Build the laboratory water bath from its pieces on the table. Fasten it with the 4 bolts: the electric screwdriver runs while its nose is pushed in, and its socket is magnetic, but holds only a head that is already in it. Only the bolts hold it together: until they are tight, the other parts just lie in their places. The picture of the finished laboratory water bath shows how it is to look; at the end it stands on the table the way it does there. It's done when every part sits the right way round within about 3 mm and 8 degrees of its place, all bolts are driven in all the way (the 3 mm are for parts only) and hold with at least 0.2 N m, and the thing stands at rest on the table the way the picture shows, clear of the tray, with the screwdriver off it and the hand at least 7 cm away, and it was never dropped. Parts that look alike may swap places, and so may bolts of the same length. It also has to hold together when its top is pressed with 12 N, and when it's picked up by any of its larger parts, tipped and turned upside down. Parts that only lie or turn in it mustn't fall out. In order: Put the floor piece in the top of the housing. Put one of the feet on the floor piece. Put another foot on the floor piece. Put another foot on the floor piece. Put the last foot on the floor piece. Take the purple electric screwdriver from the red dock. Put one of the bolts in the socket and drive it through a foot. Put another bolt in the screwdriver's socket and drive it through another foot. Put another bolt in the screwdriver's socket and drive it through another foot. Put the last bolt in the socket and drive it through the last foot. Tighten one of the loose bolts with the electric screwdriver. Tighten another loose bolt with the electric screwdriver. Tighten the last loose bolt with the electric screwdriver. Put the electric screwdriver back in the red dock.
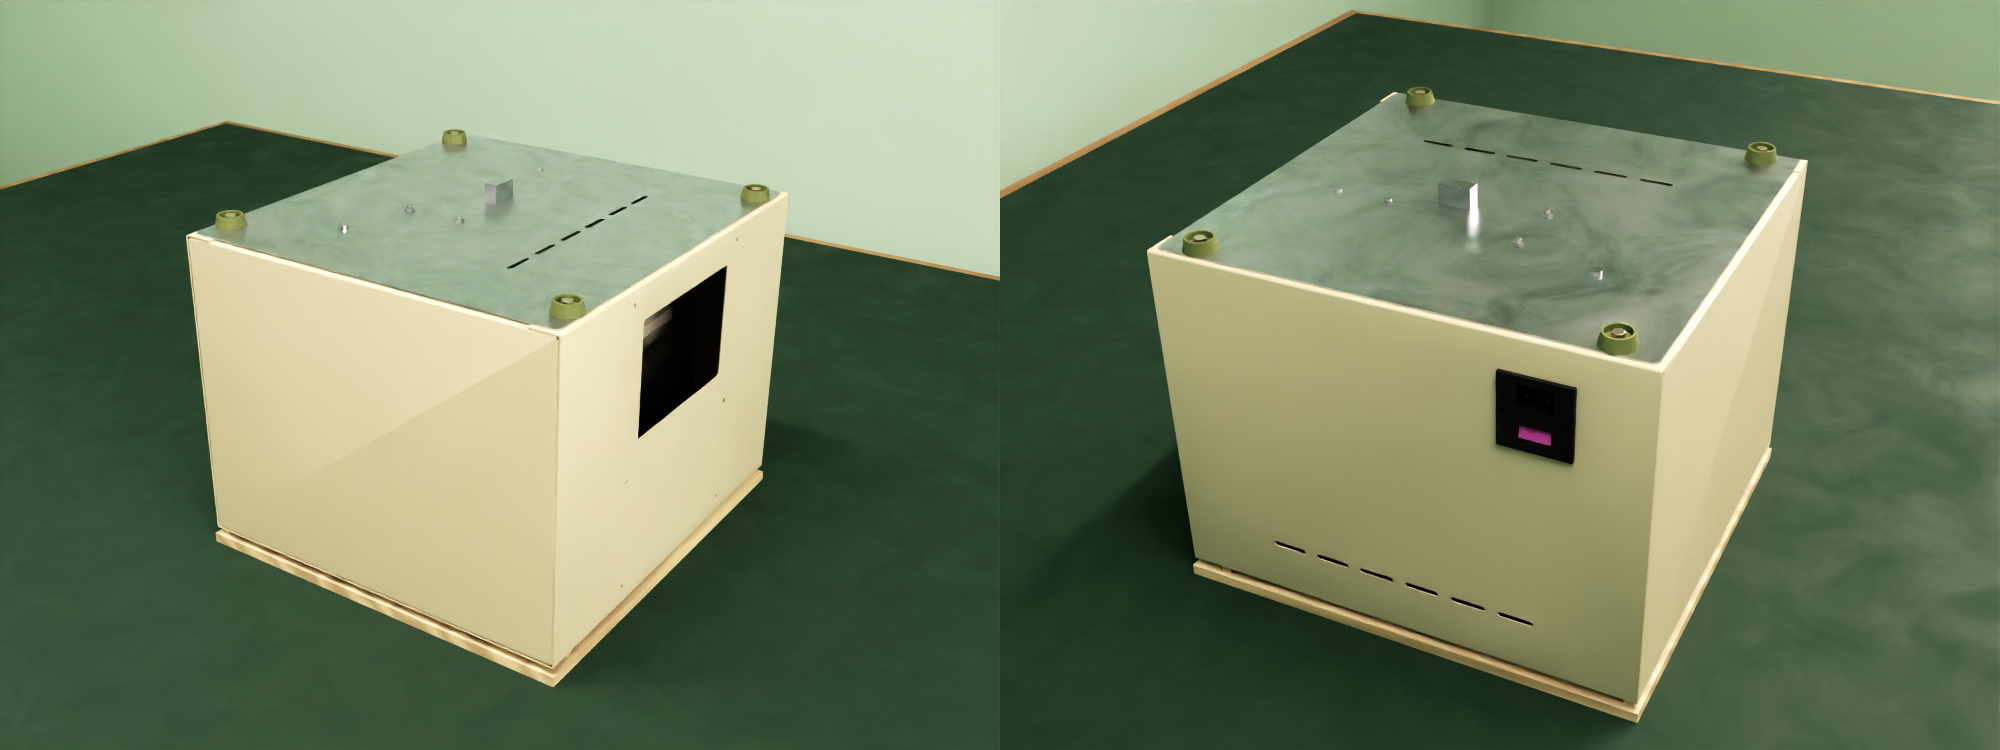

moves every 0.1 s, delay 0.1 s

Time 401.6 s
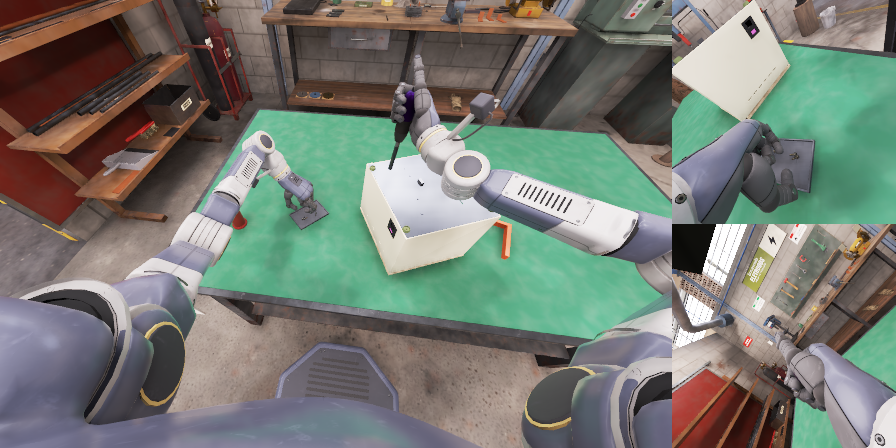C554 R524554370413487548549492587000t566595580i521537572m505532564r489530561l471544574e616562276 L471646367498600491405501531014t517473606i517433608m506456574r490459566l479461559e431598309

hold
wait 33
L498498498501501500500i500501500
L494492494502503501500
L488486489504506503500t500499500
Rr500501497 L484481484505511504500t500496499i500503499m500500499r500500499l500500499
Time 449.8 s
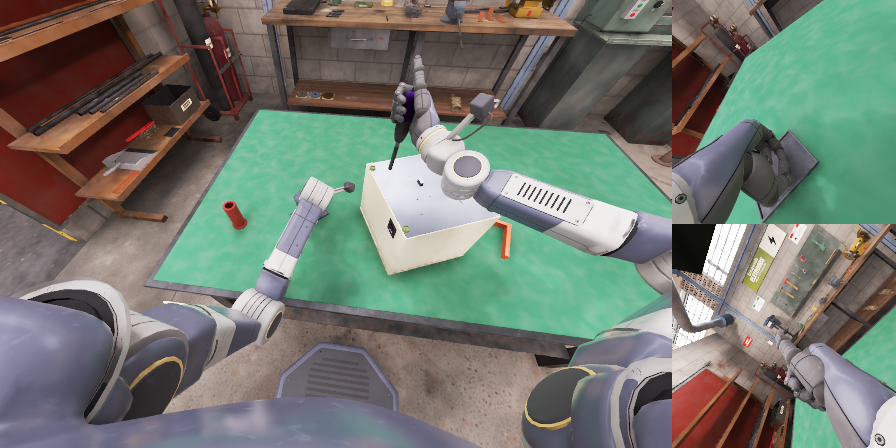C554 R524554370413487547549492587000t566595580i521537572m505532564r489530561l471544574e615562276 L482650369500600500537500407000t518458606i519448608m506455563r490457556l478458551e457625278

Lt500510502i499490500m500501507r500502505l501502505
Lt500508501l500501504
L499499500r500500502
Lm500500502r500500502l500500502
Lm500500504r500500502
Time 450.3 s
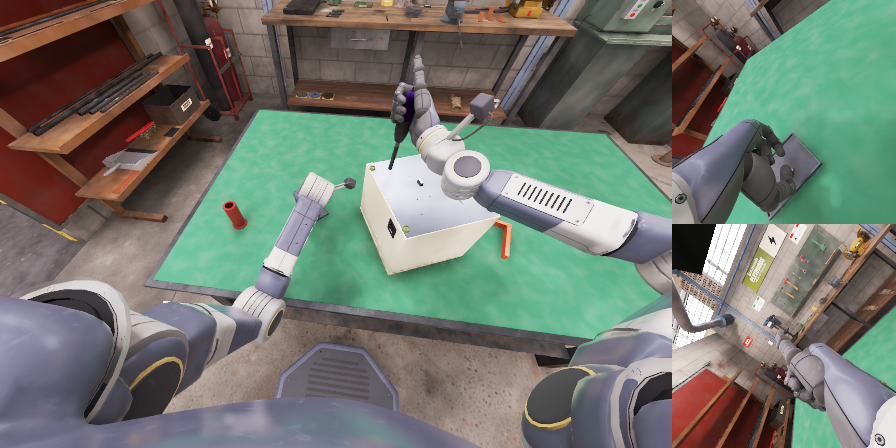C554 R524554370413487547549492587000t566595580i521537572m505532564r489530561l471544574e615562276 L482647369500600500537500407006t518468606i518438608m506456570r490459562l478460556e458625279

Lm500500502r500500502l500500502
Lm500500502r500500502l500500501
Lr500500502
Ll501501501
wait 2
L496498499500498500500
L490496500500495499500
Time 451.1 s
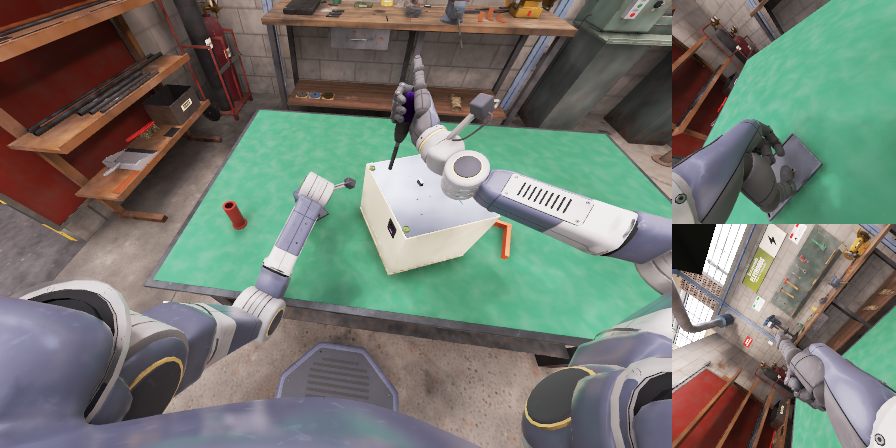C554 R524554370413487547549492587000t566595580i521537572m505532564r489530561l471544574e615562276 L482647369500600500537500407006t518468606i518437608m506456574r490460566l479461559e458625279

L485494501501491499500
L481494501501488499500
L480494500501485499500
L481495500501484499500t500501500
L486497500501483499500
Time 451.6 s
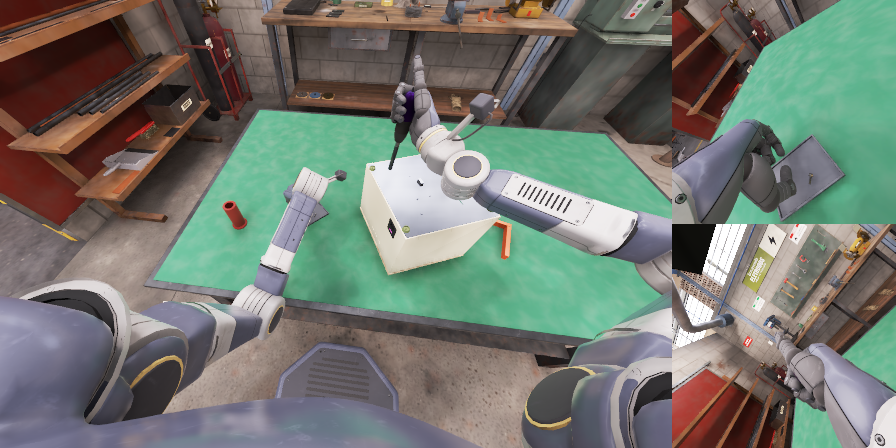C554 R524554370413487547549492587000t566595580i521537572m505532564r489530561l471544574e615562276 L474644370502600501553500415006t518468606i518437608m506456574r490460566l479461559e458624280

L491498499501483499500
L497498498501483499500
L502499498501483499500
L507500498502484499500
L510501496502484499500
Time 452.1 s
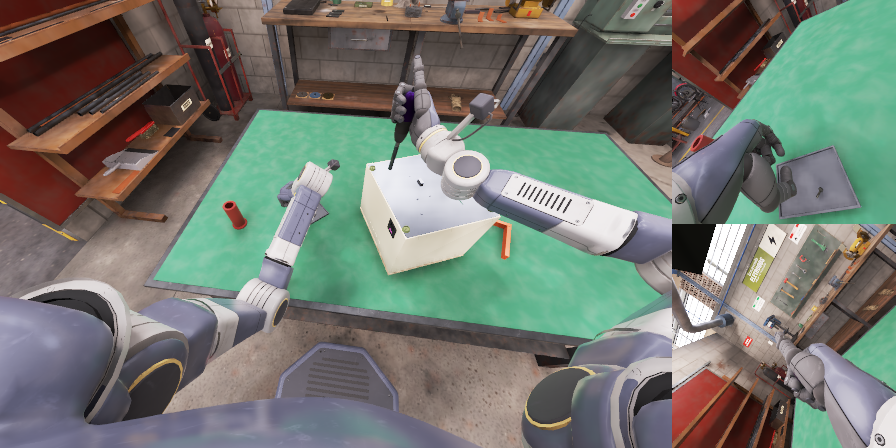C554 R524554370413487548549492587000t566595580i521537572m505532564r489530561l471544574e615562276 L470644370503600504578500437007t518469606i518437608m506456574r490460566l479461559e461622283

L515502496501484499500
L519504496501484499500
L520504496501486499500
L518503496501488500500
L514502497501491500500
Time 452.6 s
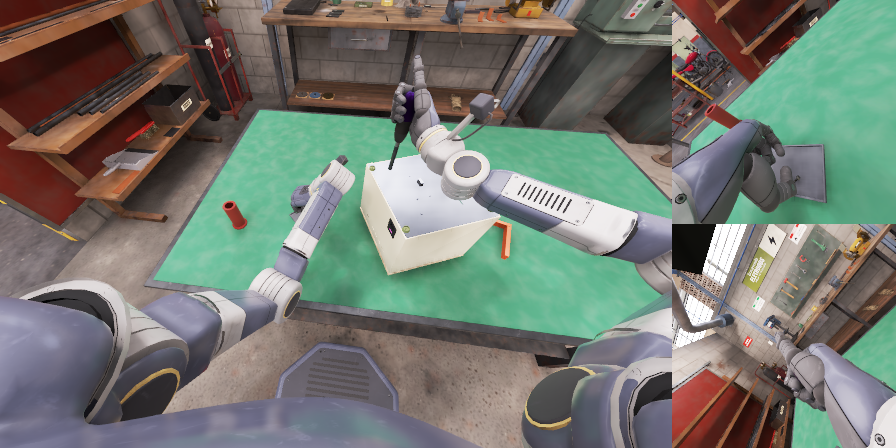C554 R524554370413487548549492587000t566595580i521537572m505532564r489530561l471544574e615562276 L479646368503600507593500462007t518469606i518437608m506456574r490460566l479461559e468618287

L509501498501494499500
L505500498500497499500
hold
L499500499
hold
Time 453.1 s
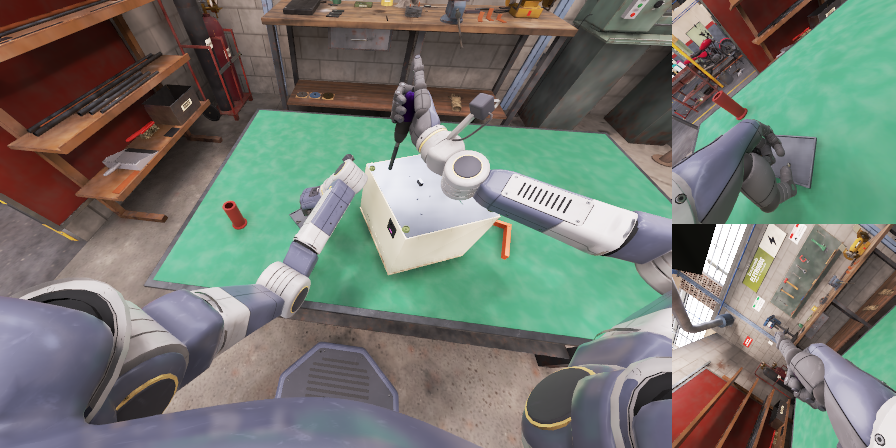C554 R524554370413487547549492587000t566595580i521537572m505532564r489530561l471544574e615562276 L484646368503600508596500472007t518469606i518437608m506456574r490460566l479461559e471616289

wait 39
Li500499500
L499496499501502500500
L498492499502505500500
L497486498503509500500
L496480497504513500500t500501500
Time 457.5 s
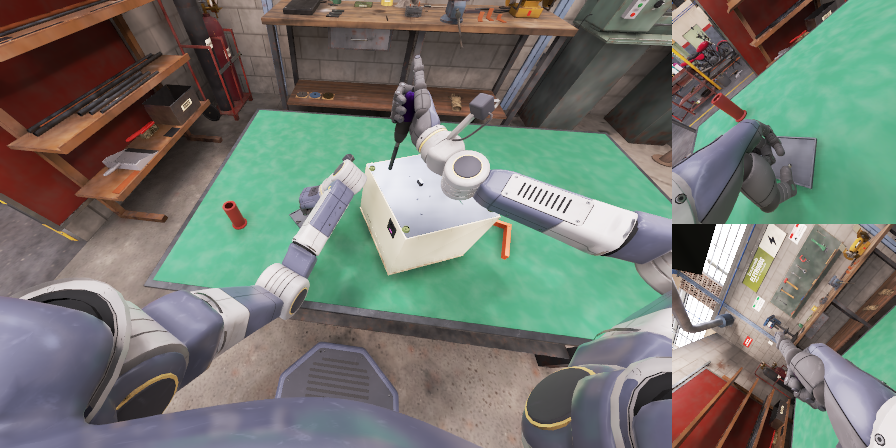C554 R524554370413487547549492587000t566595580i521537572m505532564r489530561l471544574e615562276 L484645368503600509595500468008t518469606i518437608m506456574r490460566l479461559e470617288

L496476495504515501500
L496474495505517501500
L496473496506518501500
L495474496506518501500
L495474496505517501500
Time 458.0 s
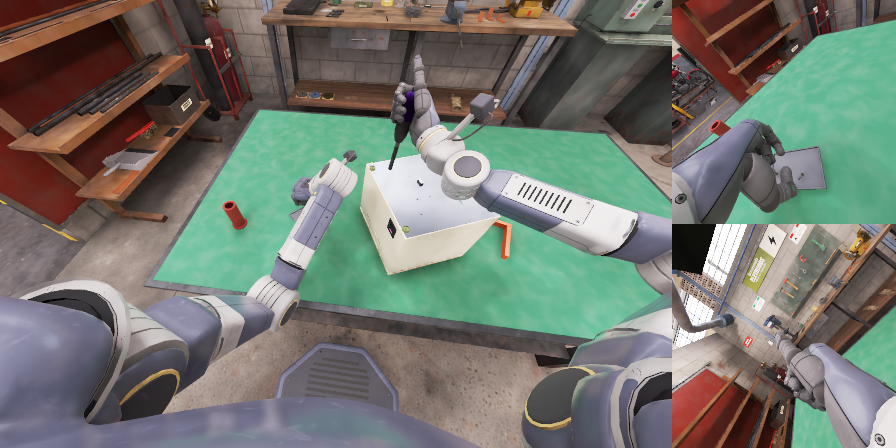C554 R524554370413487547549492587000t566595580i521537572m505532564r489530561l471544574e615562276 L482631366506598518580506440009t518470606i518437608m506456574r490460566l479461559e464622282

L495473497505517501500
L495473498505518502500
L495473497505518502500t500501500i499499500
L495473497505518502500
L495472497505518502500
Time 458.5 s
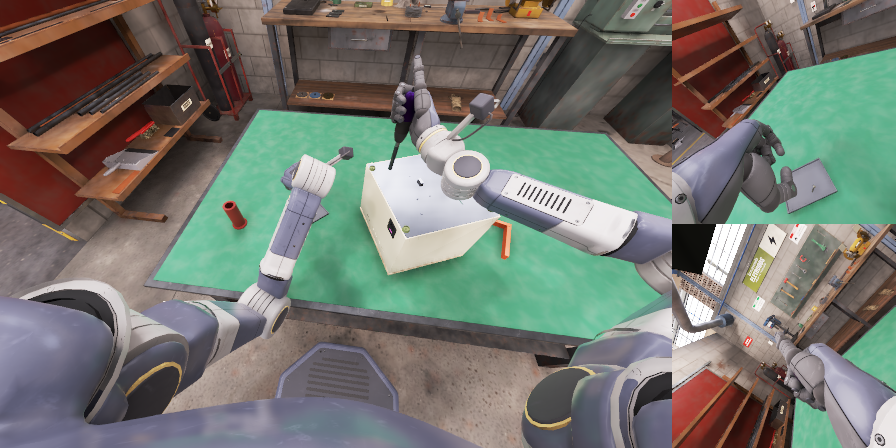C554 R524554370413487547549492587000t566595580i521537572m505532564r489530561l471544574e615562276 L480618365510597524558514419009t518470606i518436608m506456574r490460566l479461560e460624281

L495473497505517502500
L495473497505517503500
L495473497505518504500
L494473497505518504500
L494472496505517504500
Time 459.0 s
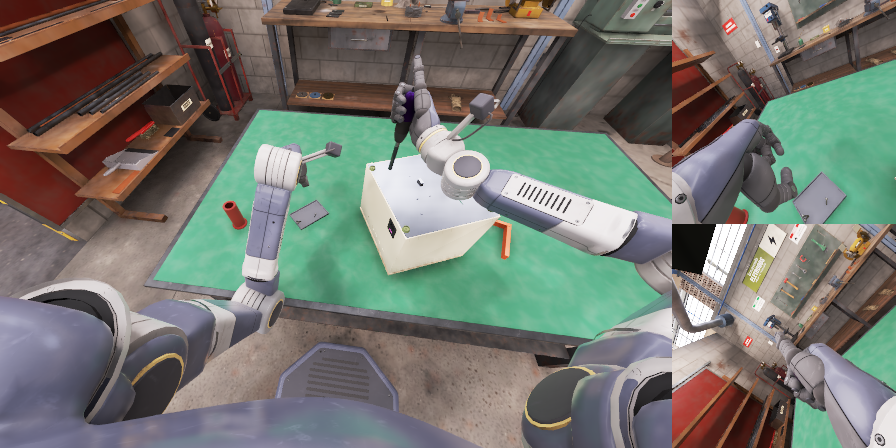C554 R524554370413487547549492587000t566595580i521537572m505532564r489530561l471544574e615562276 L477601364514595529523526406010t518471606i517436608m506456574r490460566l479461560e456623284

L496472496504517504500t500501500
L496472497503518504500i500499499
L495472497504518504500
L495472497504517505500i500499500
L495472497503517505500
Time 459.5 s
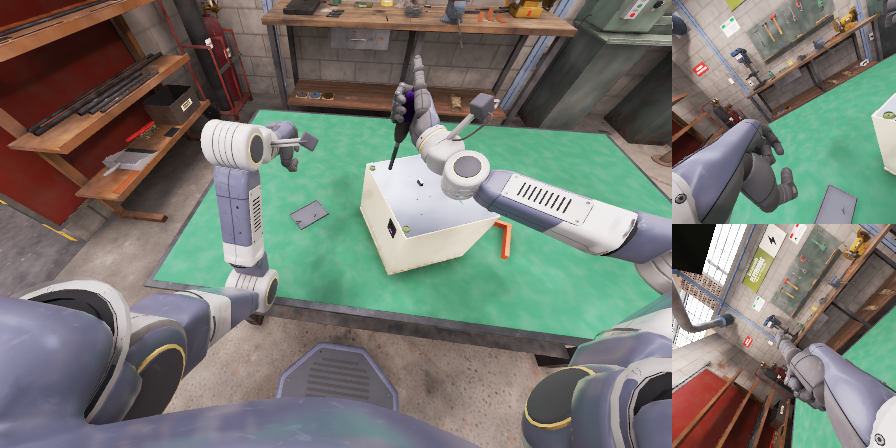C554 R524554370413487547549492587000t566595580i521537572m505532564r489530561l471544574e615562276 L476587363516594531492533406011t518471606i518435607m506456574r490460566l479461560e454618292

L496473497503517506500
L496476497503518506500t500501500
L496480498502518506500
L497485498502517506500
L497491497502517505500
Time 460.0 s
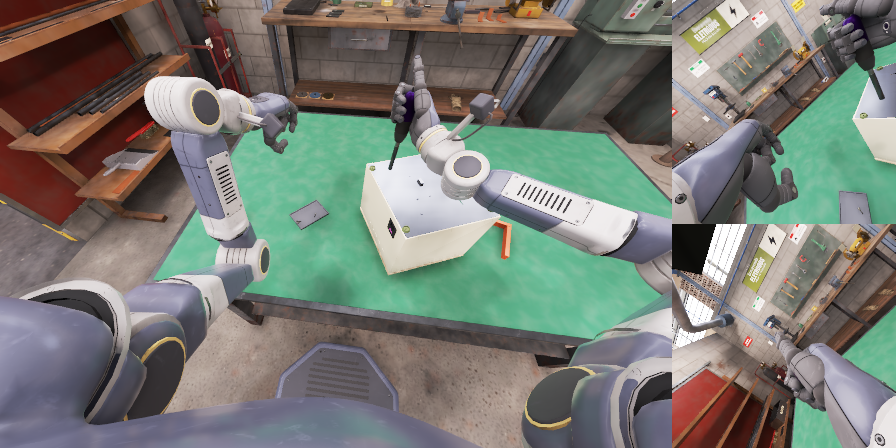C554 R524554370413487548549492587000t566595580i521537572m505532564r489530561l471544574e615562276 L473573363516594531455535418012t518472606i518434608m506456574r490460566l479461559e449606305

L497497497501517505500i500499500
L497504498501517506500
L498509499501517506500
L498516499500518506500e489503497
L498522499500518507500t500501500e481507492
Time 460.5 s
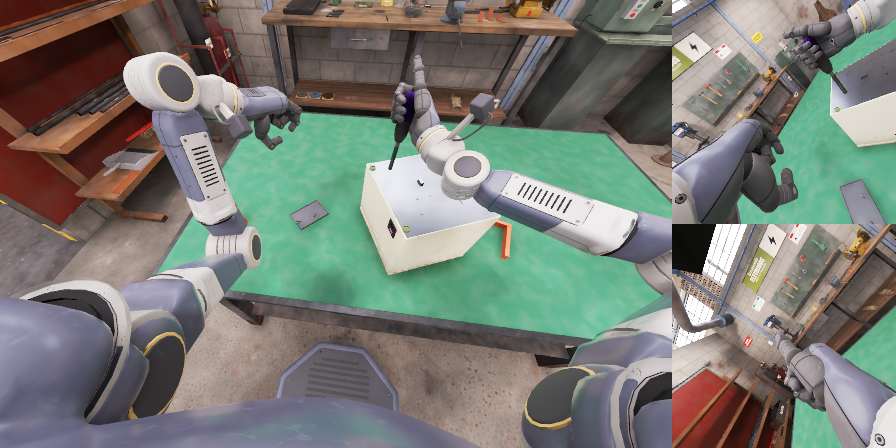C554 R524554370413487547549492587000t566595580i521537572m505532564r489530561l471544574e615562276 L472574362515595529430531436013t518472606i518433608m506456574r490460566l479461560e446604307

L498526498500517506500e480508490
L498527498500517506500e481507490
L499528499500517506500e483505492
L499527499499518506500i500499500e483502494
L499526498498518506500e485500496
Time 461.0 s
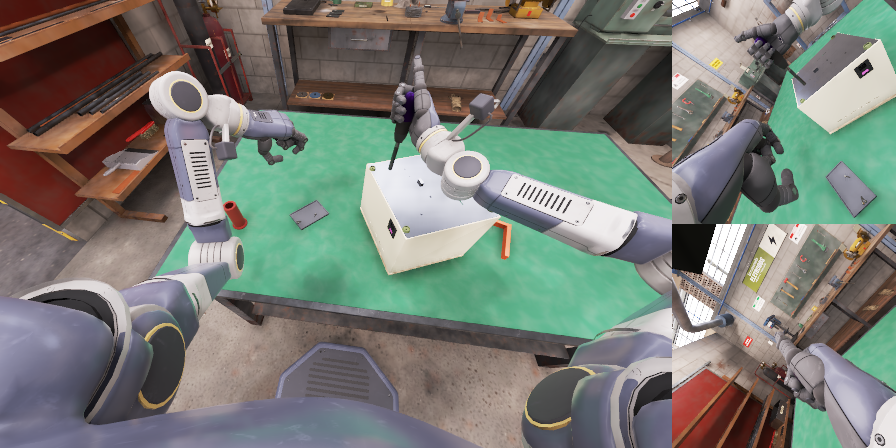C554 R524554370413487547549492587000t566595580i521537572m505532564r489530561l471544574e616562276 L472588362512596524409520463013t518473606i518433608m506456574r490460566l479461559e436608302

L499526498499517505500e485498497
L499526499498517505500e486497498
L499526500498517505500e486494501
L498526500498518505500
L498526499497518505500e492492504
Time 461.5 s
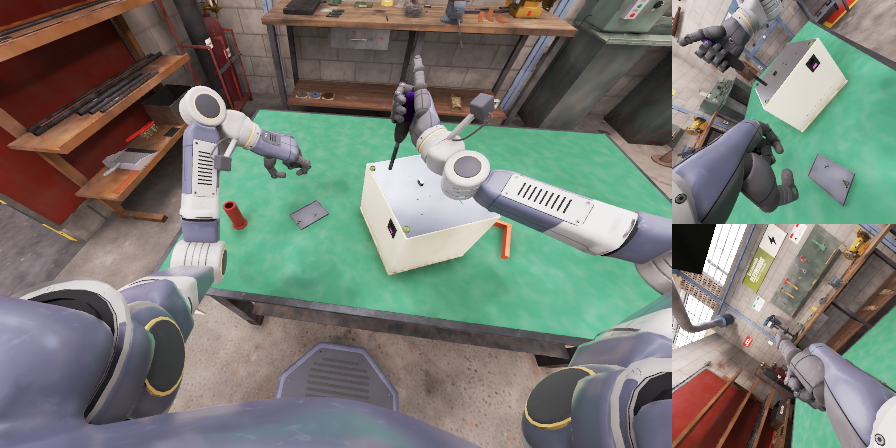C554 R524554370413487547549492587000t566595580i521537572m505532564r489530561l471544574e616562276 L471603361509598517401510495014t518473606i518432608m506456574r490460566l479461560e428607301

L499525498497517505500e490489505
L499525499497517505500
L499526499497518504500
L500526499497518504500
L499526500496517504500
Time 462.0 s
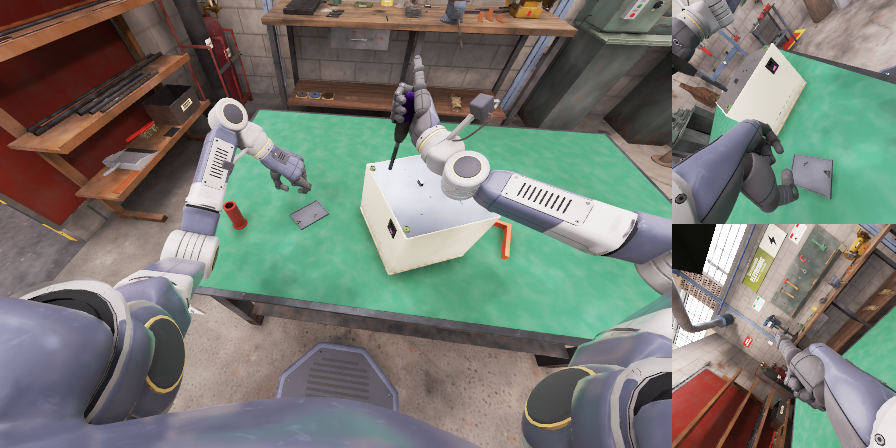C554 R524554370413487548549492587000t566595580i521537572m505532564r489530561l471544574e616562276 L470618361504599509404501529014t518473606i518432608m506456574r490460566l479461559e425603303

L499526500496517504500
L499526498496518504500
L499525498496518503500
L499525498496518503500
L499525498496517503500
